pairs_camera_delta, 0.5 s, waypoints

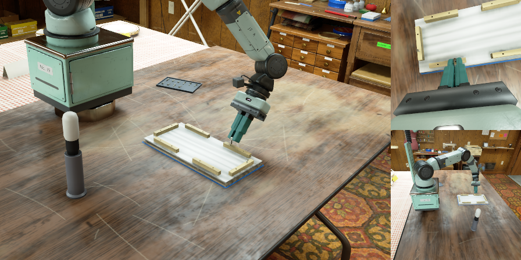R 111 19 1298, -46 89 -3, -73 -35 59, 6. Camera 655, 5 -89 -46

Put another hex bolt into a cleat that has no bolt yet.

position x=-1 y=+4 z=+2 rotation rx=+0.1 ry=-0.2 rz=+0.4 grip=-6
